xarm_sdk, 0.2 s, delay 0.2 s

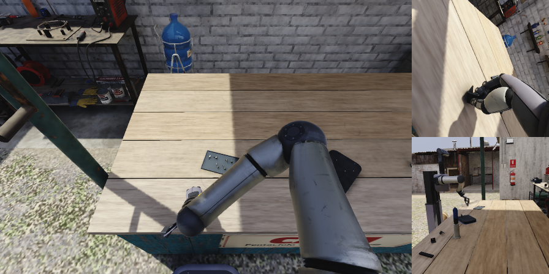R 346 30 31, 4 -19 -98, 98 19 0, 0, tips 13 33 104, 20 43 105, 4 43 105, -9 34 49. Base. Head 0 50. Camera 128 -1 650, 64 0 -77, 0 -100 0
arm.set_servo_cartesian([346.0, 30.0, 30.9, -179.9, 11.3, 101.2])
arm.set_gripper_position(0)
arm.move_thumb(12.9, 33.1, 103.8)
arm.move_index(19.8, 43.1, 104.8)
arm.move_middle(4.4, 42.5, 105.2)
arm.move_ring(-8.6, 34.2, 49.4)
base.move(0.0, 0.0, 0.0)
head.move(0.0, 49.9)

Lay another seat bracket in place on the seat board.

arm.set_servo_cartesian([345.8, 28.1, 30.0, -179.8, -8.1, 105.0])
arm.move_thumb(14.5, 45.5, 98.9)
arm.move_index(18.0, 37.7, 102.5)
arm.move_middle(4.3, 36.2, 102.0)
arm.move_ring(-8.6, 35.2, 47.4)
base.move(0.0, -0.1, 0.0)
